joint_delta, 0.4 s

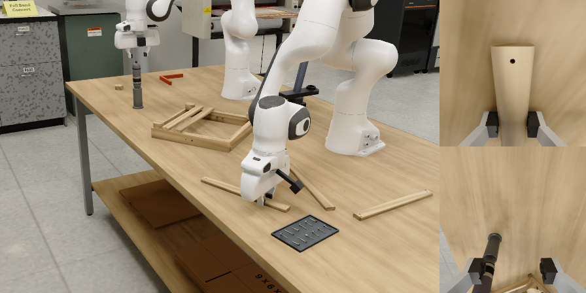R joints -11 -5 -11 145 -1 39 69, 480 -524 202, 0 0 -100, -100 -1 0, 58. L joints -28 32 5 128 -8 20 -83, 554 552 15, -1 0 -100, 93 38 -1, 28. Camera 1286 1488 658, -49 -79 -38, -86 52 3

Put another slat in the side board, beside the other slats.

R456635460410554455622500 L499500501500501500499472
